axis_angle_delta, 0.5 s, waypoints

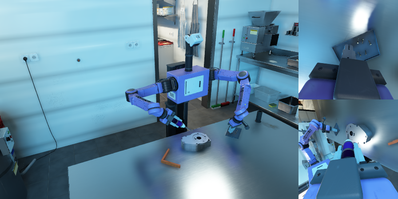R 433 -379 241, 18 74 -64, 8 -66 -74, 35. L 473 98 26, -33 1 -94, 4 100 0, 2. Base. Camera 1367 -1051 964, -81 41 -43, 47 88 -5

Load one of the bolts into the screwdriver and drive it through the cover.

right position: 0.0 0.0 0.2; rotation: 0.93 -0.34 0.11 0.1; gripper: 2.5
left position: 0.2 -1.7 2.6; rotation: 0.09 -0.29 0.95 31.3; gripper: 0.1
base: 0.0 0.0 -0.1
